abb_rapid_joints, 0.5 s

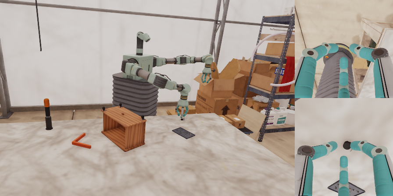R joints 82 17 -104 85 -122 87 -127, 516 -60 44, -1 -1 -100, 99 -15 -1, 31, tips 0 -23 146, 20 12 146, -21 12 146. L joints 94 54 -81 63 -138 126 -47, 557 486 253, 0 0 -100, 98 -19 0, 27, tips 0 21 146, 18 -11 146, -18 -11 146. Torso joints 357. Base. Camera 996 -1610 705, -45 84 -31, 87 49 6
T_ROB_R: MoveAbsJ [82.3,17.4,-104.0,85.4,-122.0,87.3,-127.0], vmax, fine, tool0;
T_ROB_R: g_MoveTo 31.0;
T_ROB_R: Set_thumb [0.0,-23.4,146.1];
T_ROB_R: Set_index [20.3,11.8,146.3];
T_ROB_R: Set_middle [-20.5,11.6,146.4];
T_ROB_L: MoveAbsJ [93.7,54.5,-81.5,63.4,-137.6,125.8,-46.5], vmax, fine, tool0;
T_ROB_L: g_MoveTo 26.5;
T_ROB_L: Set_thumb [0.0,21.4,146.4];
T_ROB_L: Set_index [18.3,-10.8,146.5];
T_ROB_L: Set_middle [-18.1,-10.8,146.2];
Set_torso [356.9];
Set_base [0.0,0.0,0.0];

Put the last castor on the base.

T_ROB_R: MoveAbsJ [81.0,17.7,-104.1,85.3,-122.8,85.7,-127.0], vmax, fine, tool0;
T_ROB_R: Set_thumb [0.0,-23.6,146.1];
T_ROB_R: Set_index [20.5,11.8,146.2];
T_ROB_R: Set_middle [-20.1,12.1,146.3];
T_ROB_L: g_MoveTo 26.6;
T_ROB_L: Set_thumb [0.0,21.6,146.5];
T_ROB_L: Set_index [18.2,-10.8,146.5];
T_ROB_L: Set_middle [-17.8,-10.8,146.2];
Set_base [0.0,0.1,0.0];
